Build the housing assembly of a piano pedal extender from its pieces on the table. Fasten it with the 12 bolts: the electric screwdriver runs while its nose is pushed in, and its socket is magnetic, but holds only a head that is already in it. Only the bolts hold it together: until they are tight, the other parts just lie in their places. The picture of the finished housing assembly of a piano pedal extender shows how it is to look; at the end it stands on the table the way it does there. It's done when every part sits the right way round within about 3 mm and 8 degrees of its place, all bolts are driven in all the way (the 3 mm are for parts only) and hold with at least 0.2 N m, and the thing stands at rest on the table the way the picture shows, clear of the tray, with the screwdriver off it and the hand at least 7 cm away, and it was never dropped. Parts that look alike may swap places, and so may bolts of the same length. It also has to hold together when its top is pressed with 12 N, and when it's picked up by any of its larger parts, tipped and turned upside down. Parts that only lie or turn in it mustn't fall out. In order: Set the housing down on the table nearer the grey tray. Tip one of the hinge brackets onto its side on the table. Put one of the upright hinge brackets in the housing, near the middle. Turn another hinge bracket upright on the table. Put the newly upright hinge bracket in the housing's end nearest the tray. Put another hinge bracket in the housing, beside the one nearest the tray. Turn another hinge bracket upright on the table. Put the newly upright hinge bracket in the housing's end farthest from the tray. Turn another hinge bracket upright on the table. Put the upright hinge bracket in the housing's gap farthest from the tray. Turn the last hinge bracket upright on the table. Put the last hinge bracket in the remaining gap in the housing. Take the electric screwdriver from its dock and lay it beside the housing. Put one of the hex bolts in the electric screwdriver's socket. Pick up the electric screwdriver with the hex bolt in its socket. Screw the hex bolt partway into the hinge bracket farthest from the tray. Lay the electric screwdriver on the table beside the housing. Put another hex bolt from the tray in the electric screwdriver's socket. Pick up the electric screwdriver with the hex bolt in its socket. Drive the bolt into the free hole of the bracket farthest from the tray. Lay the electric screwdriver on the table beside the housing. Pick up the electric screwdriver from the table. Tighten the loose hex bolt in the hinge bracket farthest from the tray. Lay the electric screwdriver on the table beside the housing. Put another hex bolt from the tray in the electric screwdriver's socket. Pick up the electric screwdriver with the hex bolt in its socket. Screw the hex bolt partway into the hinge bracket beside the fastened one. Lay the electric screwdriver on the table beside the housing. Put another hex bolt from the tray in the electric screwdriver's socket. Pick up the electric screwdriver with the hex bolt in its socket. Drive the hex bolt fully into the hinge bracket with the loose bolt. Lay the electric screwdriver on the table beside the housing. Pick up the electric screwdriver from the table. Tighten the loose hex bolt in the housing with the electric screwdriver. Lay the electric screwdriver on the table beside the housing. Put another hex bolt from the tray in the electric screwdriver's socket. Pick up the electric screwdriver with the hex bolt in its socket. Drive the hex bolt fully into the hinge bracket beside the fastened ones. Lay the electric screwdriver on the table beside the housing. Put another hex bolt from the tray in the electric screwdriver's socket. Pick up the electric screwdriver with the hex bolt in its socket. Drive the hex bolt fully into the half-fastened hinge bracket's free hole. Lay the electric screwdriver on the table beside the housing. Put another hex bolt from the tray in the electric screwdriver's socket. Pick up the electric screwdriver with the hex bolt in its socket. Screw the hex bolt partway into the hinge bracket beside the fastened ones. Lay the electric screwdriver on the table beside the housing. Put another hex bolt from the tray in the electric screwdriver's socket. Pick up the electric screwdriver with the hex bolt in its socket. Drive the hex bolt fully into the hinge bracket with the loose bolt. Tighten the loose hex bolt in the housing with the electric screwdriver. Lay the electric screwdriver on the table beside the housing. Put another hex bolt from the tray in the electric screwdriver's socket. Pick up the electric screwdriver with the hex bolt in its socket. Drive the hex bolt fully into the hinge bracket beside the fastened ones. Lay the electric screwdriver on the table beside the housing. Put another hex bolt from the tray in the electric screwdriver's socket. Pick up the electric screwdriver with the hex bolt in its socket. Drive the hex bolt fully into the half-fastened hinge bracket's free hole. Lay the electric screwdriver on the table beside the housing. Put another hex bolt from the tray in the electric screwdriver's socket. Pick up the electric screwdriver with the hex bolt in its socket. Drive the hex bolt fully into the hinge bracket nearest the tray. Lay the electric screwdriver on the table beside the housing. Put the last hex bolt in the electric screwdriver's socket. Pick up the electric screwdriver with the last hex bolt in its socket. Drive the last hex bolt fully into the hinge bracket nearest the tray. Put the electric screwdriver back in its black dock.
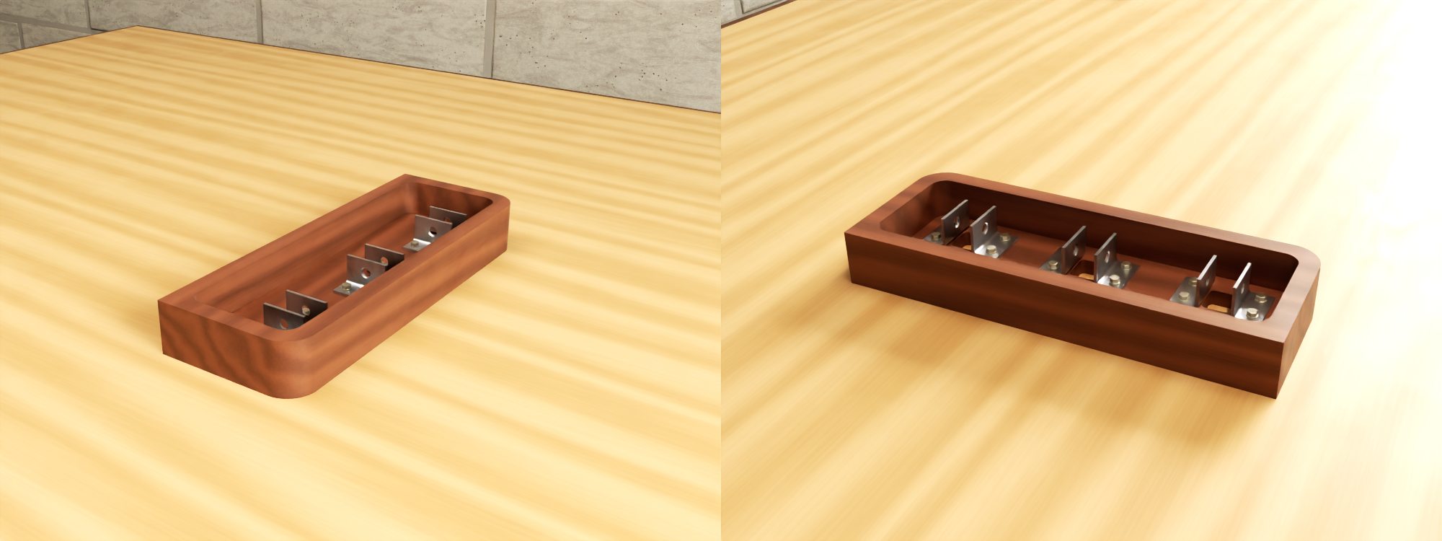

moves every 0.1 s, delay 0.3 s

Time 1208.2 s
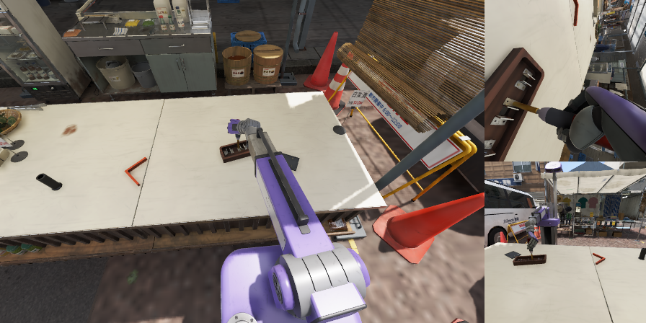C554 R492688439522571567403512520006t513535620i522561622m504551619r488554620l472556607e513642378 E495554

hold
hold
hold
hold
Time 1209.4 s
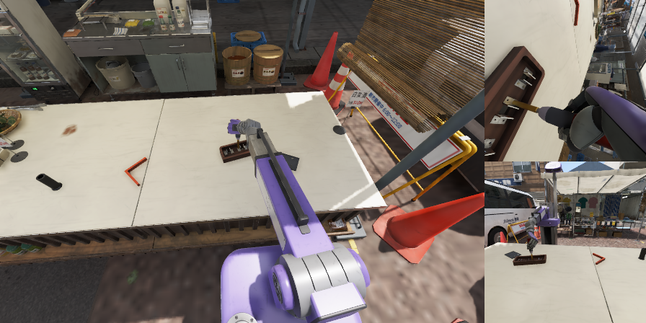C554 R492688439522570568403512519004t512538619i522561622m504551619r488554620l472556607e513643378 E495554

hold
hold
hold
Rt506523489i499482494
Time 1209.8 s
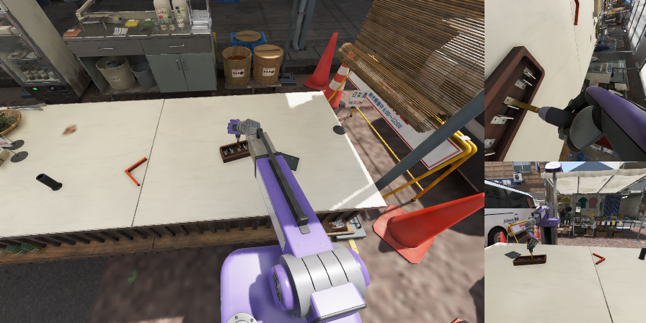C554 R492688439523570568403512520004t512538619i522561622m504551619r488554620l472556607e513642378 E495554

R501500499t506519492i499484495m500502501
R501499500t505517494i499485496
R501498500t505515494i498487496m500503501
R499498501498500500500t504514495m500502501
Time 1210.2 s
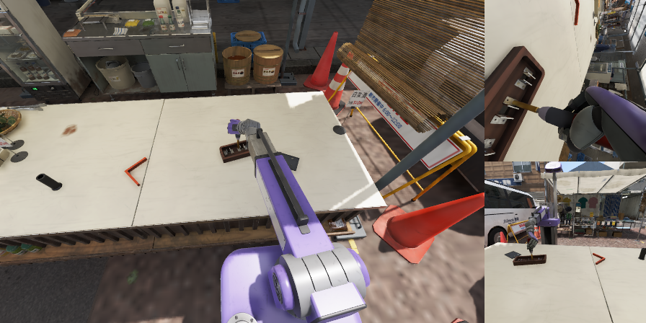C554 R492688439523570568403512520004t512537620i522561622m504551619r488554620l472556607e513642378 E495554

R495499502497500497500t504513495i499487497
R491500504496500492500i500488497m500501501
R485501506494500488500t503512496i500489497
R482503507493500485500
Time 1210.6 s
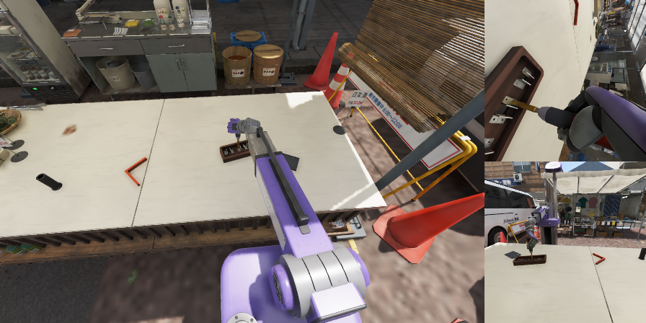C554 R492687440523570567403513520006t513536620i521561623m504554620r488554620l472556607e513641378 E495554

R480504508492500484500
R481506508492500483500t503512496i499490497
R482506508492500484500
R484506506493501485500m500501500
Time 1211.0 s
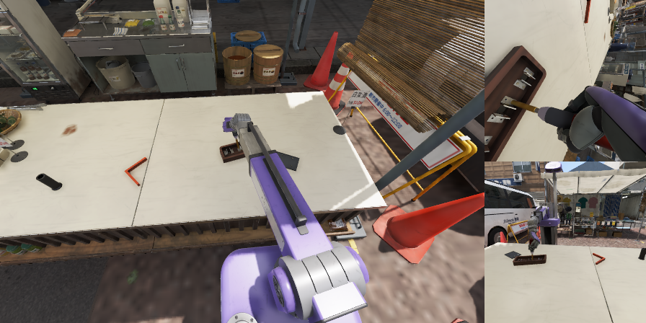C554 R487688442534570562406530518007t513536620i522561623m504555621r488554620l472556607e504639383 E495554

R489505504495501489500t503511496
R494503502497500493500
R498499500t502511496
R500495499499500499500
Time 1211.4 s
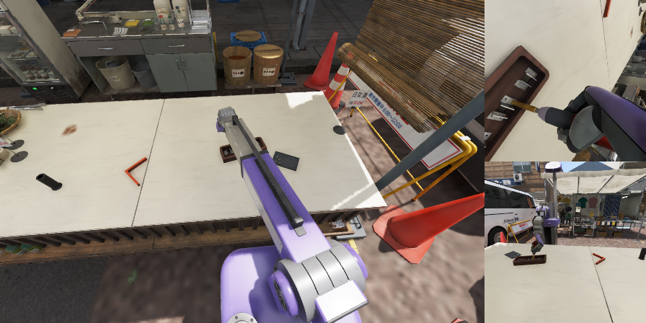C554 R480691445549567556415550514007t513536620i521561623m504555621r488554620l472556607e489637391 E495554

R502491499
R501487499
R500484498
R498483498
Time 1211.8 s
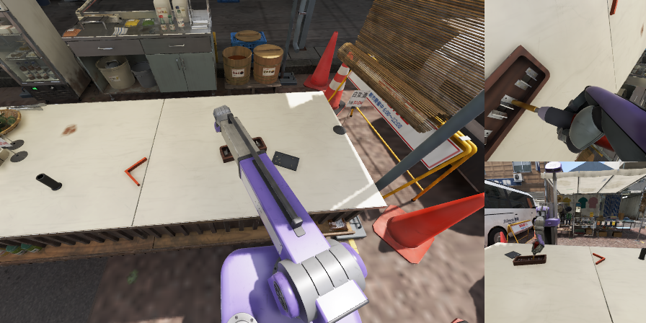C554 R479691445552566555417554513008t513536620i521562623m504556621r488554620l472556607e485637393 E495554

R493483497
R490485496t501511496
R493490496
hold
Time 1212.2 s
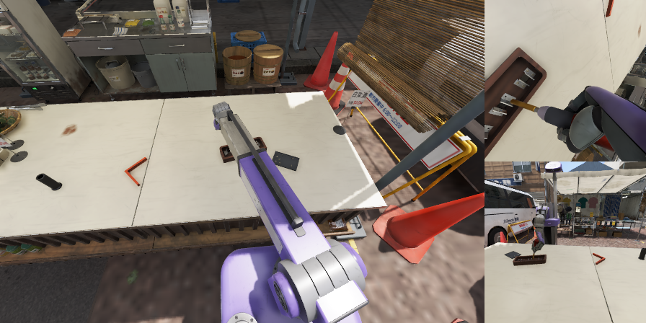C554 R478685445552566554417554513007t513536620i521561623m504556621r488554620l472556607e485633393 E495554

Rt500511496
R500498499
hold
hold
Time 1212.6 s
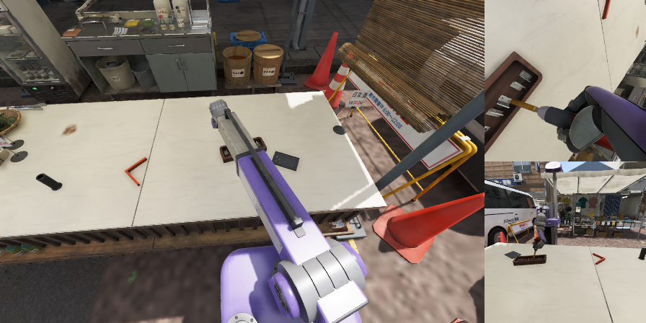C554 R476683444552566554417554513007t513536620i521561623m504556621r488554620l472556607e482630392 E495554

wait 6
Rt500511496
hold
hold
hold
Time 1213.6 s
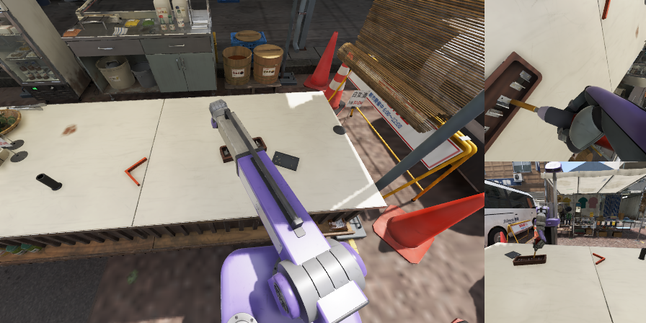C554 R476683444552566554417554513007t513536620i521561623m504556621r488554620l472556607e482630392 E495554

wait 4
Rt500510496
hold
hold
Ri500491498
hold
Rt499511497
hold
hold
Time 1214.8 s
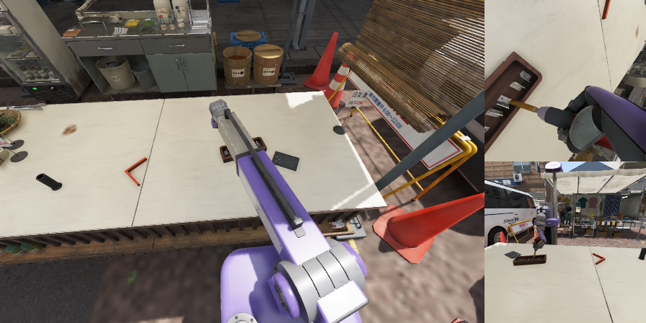C554 R476683444552566554417554513007t512536620i521561623m504556621r488554620l472556607e482630392 E495554

hold
Rt501511496
hold
hold
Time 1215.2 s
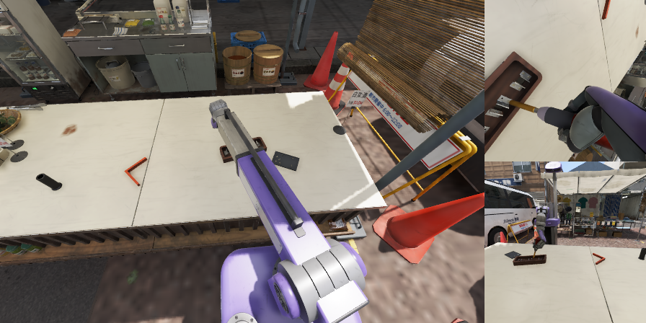C554 R476683444552566554417554513008t511536620i522561623m504556621r488554620l472556607e482630392 E495554

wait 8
Rt501511496
hold
hold
hold
hold
hold
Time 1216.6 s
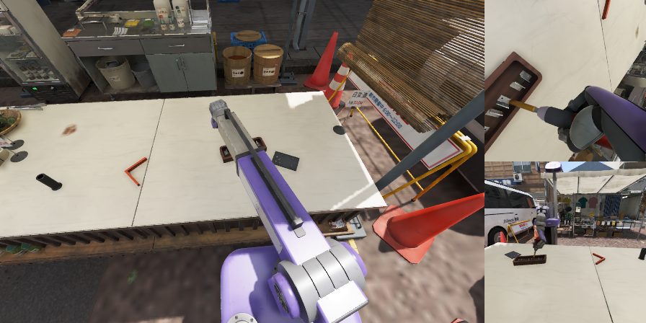C554 R476683444552566554417554513007t512537620i522561623m504556621r488554620l472556607e482630392 E495554

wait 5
Rt501511496
hold
hold
hold
R500495499499501501500
R496489500497503503500
R491484502494506505500
R486484503491509507500
R485488504489511509500
R486492504488513510500
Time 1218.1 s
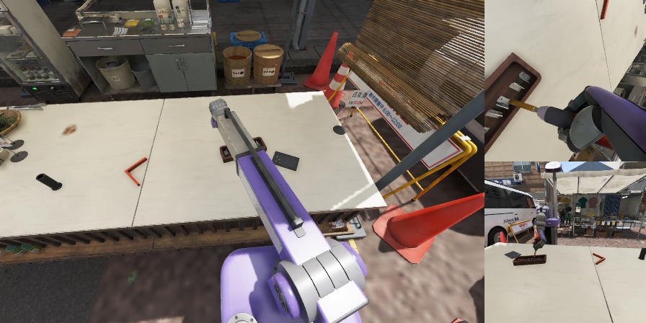C554 R475681444551568553416553514007t512537620i522561623m504556621r488554620l472556607e482629393 E495554

R490496503488513511500
R492499503489513511500
R495500502490513512500
R496501500490513512500
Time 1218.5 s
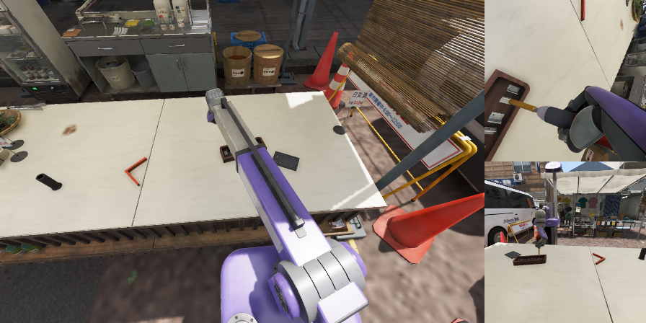C554 R470677445550579536413546519007t512537620i522561623m504556621r488554620l472556607e478623401 E495554

R497502499490513513500
R498504497491513514500
R499505496492513514500t502511496
R501506494493512514500
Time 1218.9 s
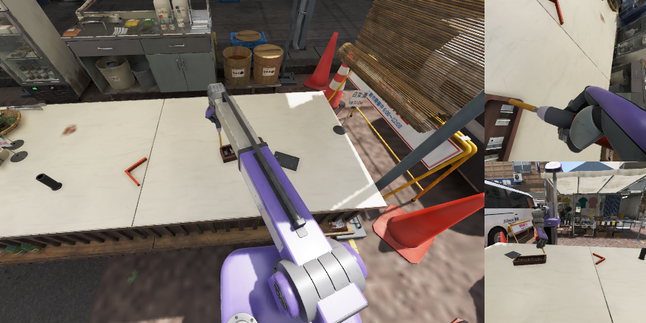C554 R466678445542589516411537528007t512537620i522561623m504556621r488554620l472556607e480622409 E495554

R501507493493512514500
R501508491493513515500
R500509489494513515500
R500511487495513515500
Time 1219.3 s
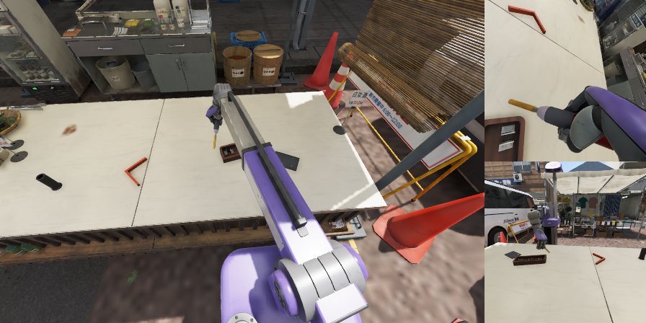C554 R465681443527596500412525539006t512537620i522561623m504556621r488554620l472556607e486624411 E495554

R499513485495513515500
R499513484496513515500
R497514481496513515500
R496517479497512516500
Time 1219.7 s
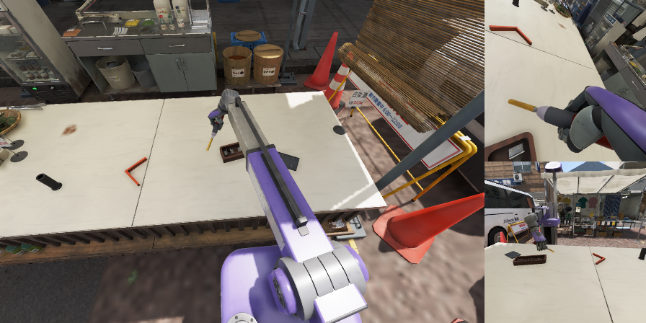C554 R464686439507599489416512553006t512537620i522561623m504556621r488554620l472556607e493631409 E495554

R494518478498512516500
R493518477499513516500
R489519474499513516500
R486522473500513516500
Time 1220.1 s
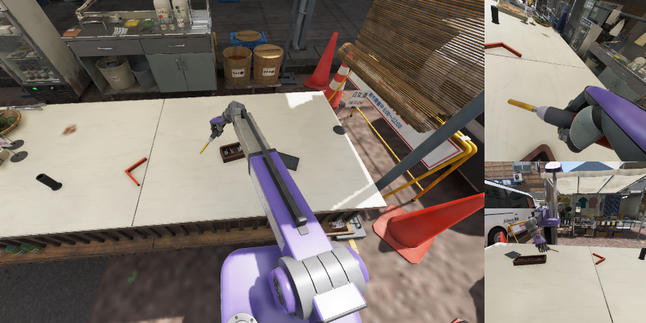C554 R461692433486598484425499566006t512537620i522561623m504556621r488554620l472556607e499640400 E495554

R484526474500512515500
R484529478501511513500
R487529483501509511500
R492525489501506507500
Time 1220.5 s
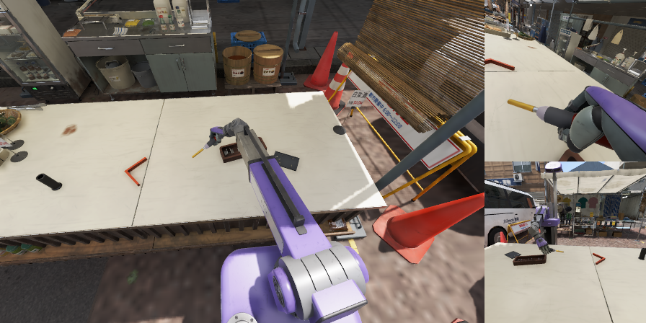C554 R456700424463592487438486578006t512537620i522561622m504556621r488554620l472556607e501652387 E495554

R498519494501503504500
R501509497500501502500
hold
hold
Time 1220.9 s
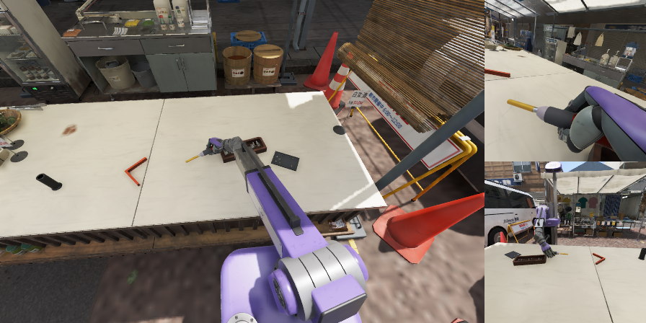C554 R450711418449586494451477584006t512537620i522561622m504556621r488554620l472556607e499667377 E495554

hold
hold
hold
hold
hold
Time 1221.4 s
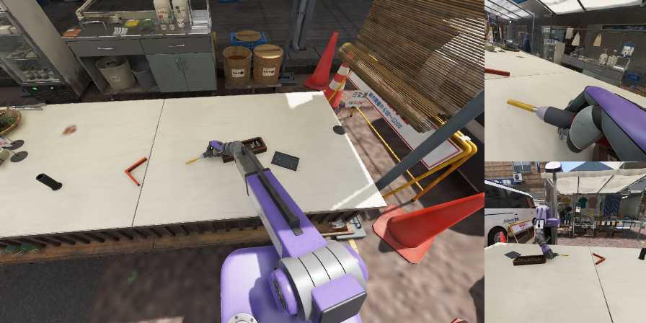C554 R450714417448585494452476585006t512537620i522561622m504556621r488554620l472556607e500670376 E495554

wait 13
R501501499500502499500
R502506497499506498500
R502509497498507498500
R501509497
R501507499l501500500
R501505499
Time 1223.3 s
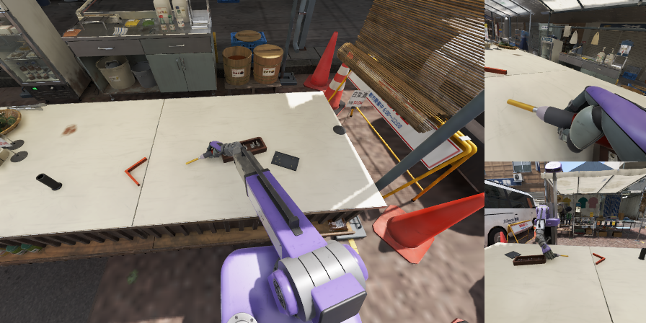C554 R451715417449586496456478587006t512537620i522561622m504556621r488554620l472556607e499670375 E495554

R501503499t501506498i499496499
Rt500501500i500499500l499500500
Rt500499500i500501500m500501500r500501500
R501500499500500500500l499501500
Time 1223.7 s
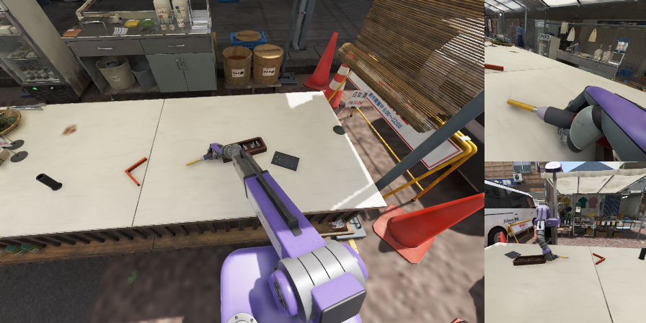C554 R451719417449586496458479588006t512537620i522561622m504556621r488554620l473556607e498673374 E495554

Rt501500499i500501500m500502500r500502500l500502500
Rt501500499i500501500m500502500r500502500l500502500
Rt501499499i500502500m500502500r500504500l500503500
Rm500502500l500502500
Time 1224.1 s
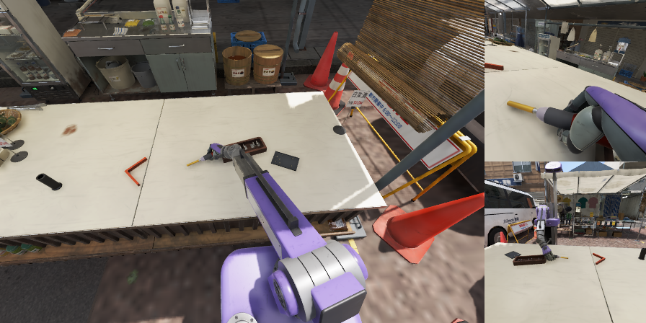C554 R450719417450586497458479588010t511534620i522562623m504556621r488554619l472556607e498673374 E495554

Rt500497500i500503500m500503500r500504500l500503500
Rt501493501i500506500m500509501r500508500l500507500
Rt502489502i500509500m500512501r500510500l500513500
Rt502489502i499509500m500513501r500515500l500514500
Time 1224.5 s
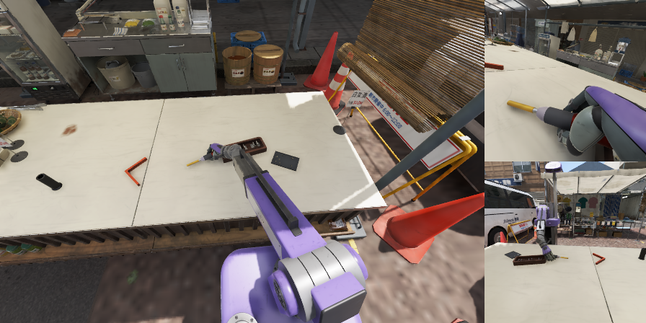C554 R451719417450586496457479588013t512533619i522564623m504559621r488558619l472559608e498673374 E495554

Rt502493502m500509501r500510500l500511500
Rt501496501r500507500l500506499
hold
hold
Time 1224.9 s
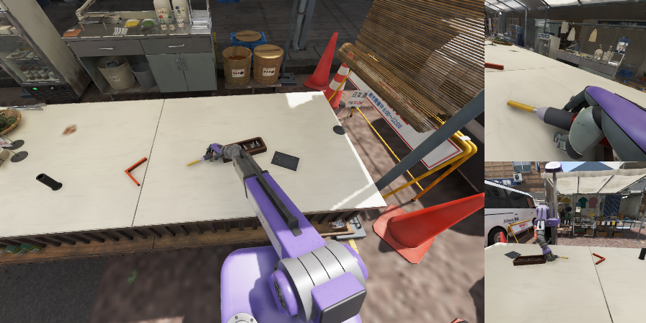C554 R451719417450586496457479588035t514523621i521574623m504572622r488571619l472573608e498673374 E495554

Rt501498500i500502500m500502500r500502500l500502500
Rt501495500i500505500m500505500r500506500l500505499
Rt500493500i500507500m500507500r500507500l500507499
Ri500505500
hold
Rt500497500
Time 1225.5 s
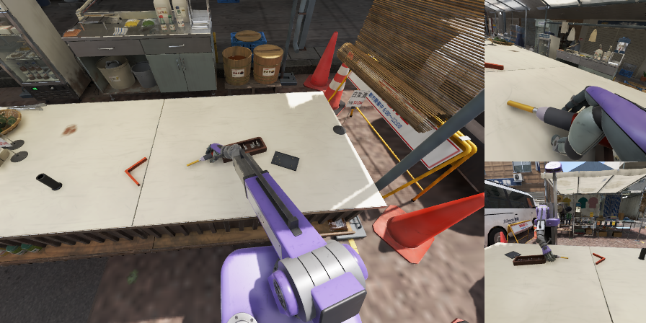C554 R451719417450586496457479588046t515518622i521578623m504578623r488578619l473580607e498673374 E495554

Rt500496500
hold
R501498499
R501494498t499497500
R502488496
R503480495t500501500
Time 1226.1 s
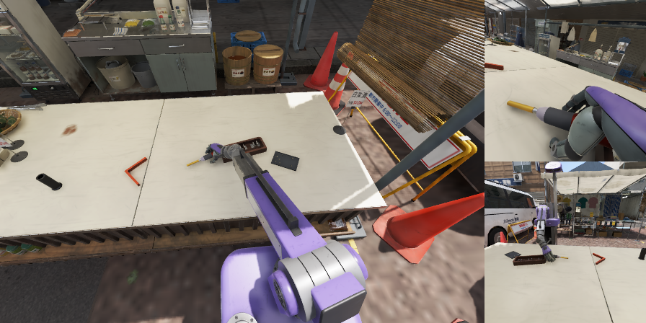C554 R451719417450586496458479588054t516513622i521582623m504582623r488582619l473584606e498673374 E495554

R503473494
R503469495
R503469496
R502478498
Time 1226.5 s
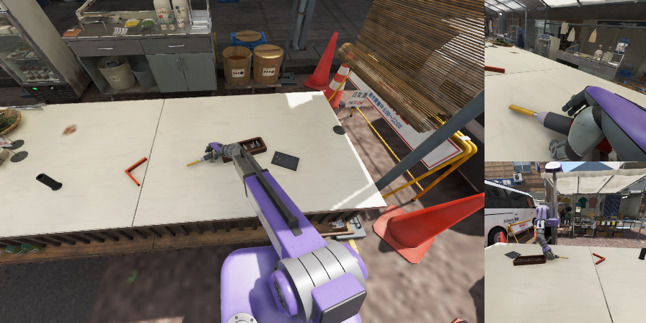C554 R451714415450586496458479588055t515512622i521582623m504582623r488582619l473584606e498669372 E495554

hold
hold
hold
hold
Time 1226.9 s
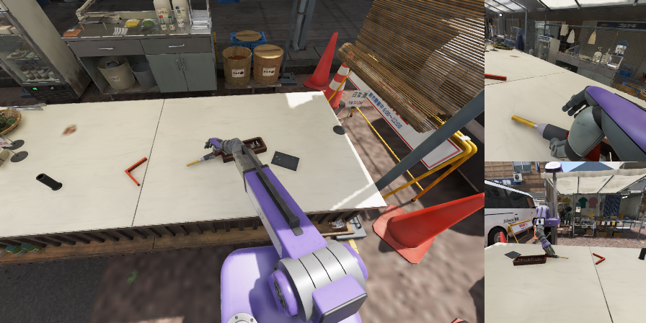C554 R452704414450586496458479588054t515513622i521582623m504582623r488582619l473584606e499660370 E495554

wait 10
Ri500501500
Rt500496501i499505500m500493498r500497500
Rt499488501i497513498m501476491r500485498l501490501
Rt500481501i496518497m501462477r501461481l504471496
Rt500481499i496516496m502464469r503455464l507455479
Ri497510497m501479479r501466463l507461469
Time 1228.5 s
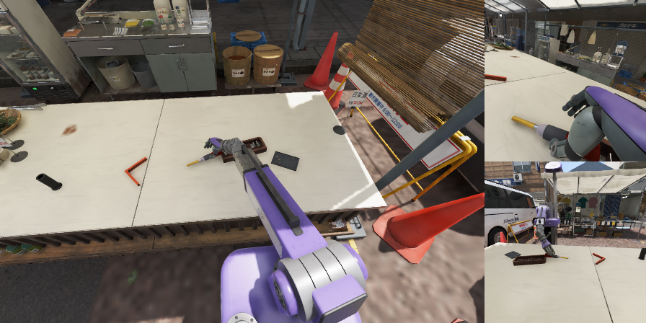C554 R452704414450586496458479588056t515511622i520585623m504579622r488581619l473584606e499660371 E495554

Rr501486480l505477470
Rm501496493l503493484
Rr501499497l502499493
Rr501499497l502499496
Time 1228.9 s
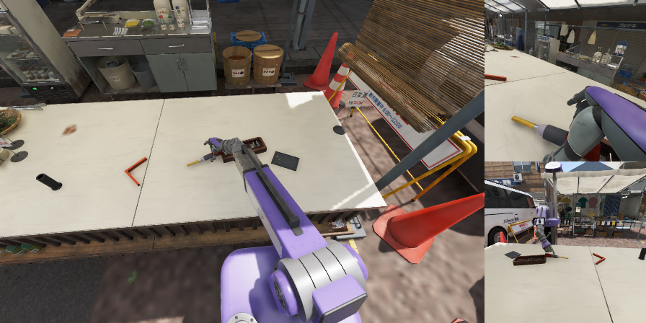C554 R452704414450586496458479588065t515491622i516602619m506539593r490533584l479537585e499660370 E495554

Rr501499495
Rm500500499r500499498
R507497500500503500500t500505500i500497501r500500498
R517495500500509499500t500508500i500494502
R530494499499517497500t500511500i500491502
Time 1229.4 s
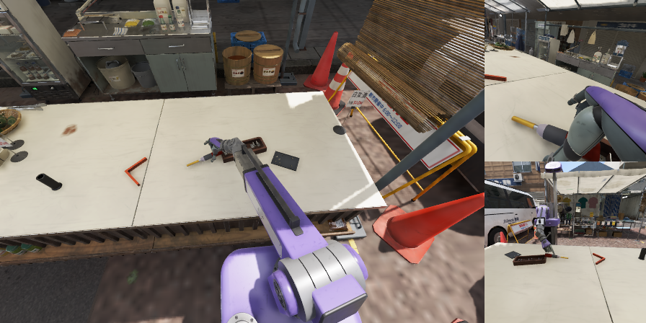C554 R452704414450586496458479588065t515490622i515603619m506536588r491532580l482533572e499660371 E495554

R541494497498525495500t500510499i500490502
R546495496497530494500t500510495i500491498
R544495497496532494500t500511488i500491493
R540496498496533494500t500510487i500491488
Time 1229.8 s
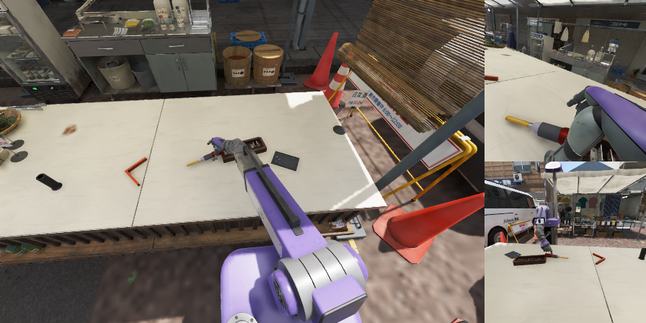C554 R457703414451587501467480592054t515498622i515598620m506536587r491532579l482532571e502659367 E495554

R538496499495535494500t501510489i501490486
R538496499494536494500t501509493i501490490
R539497500494538495500t501510495i501490495
R538498500494539495500t501510497i501490498
